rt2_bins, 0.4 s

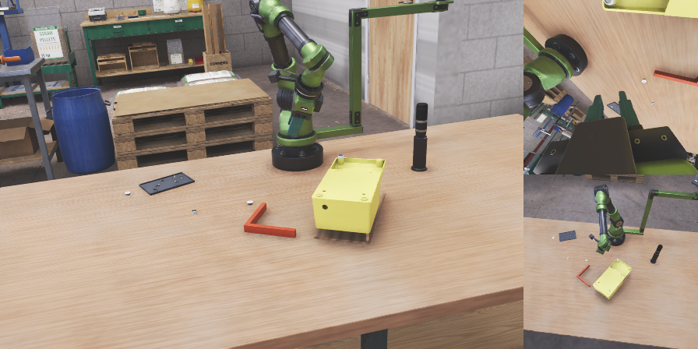R 268 -79 209, -50 -18 -85, 84 -33 -42, 30. Camera 1510 -410 604, -91 17 -38, 21 97 -7

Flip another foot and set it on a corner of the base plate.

0 114 100 102 145 116 91 173
